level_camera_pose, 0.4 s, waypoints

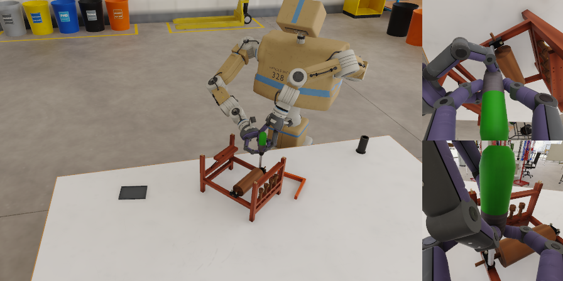R 220 828 1127, 40 24 -88, -91 0 -41, 22, tips 0 -19 129, 0 19 128. L 217 804 1138, -37 91 -17, 41 0 -91, 23, tips 0 21 145, 0 -19 145. Base. Camera 1006, 0 56 83, 100 -1 0
R555707532540524412409500459022t500500500i500500500 L554701535463591483541500409023t500500500i500500500 B500500500

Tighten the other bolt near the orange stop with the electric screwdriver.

R555707532540525411409500459007t500513494i500480489 L554701535463592483541500409008t500478490i500532484
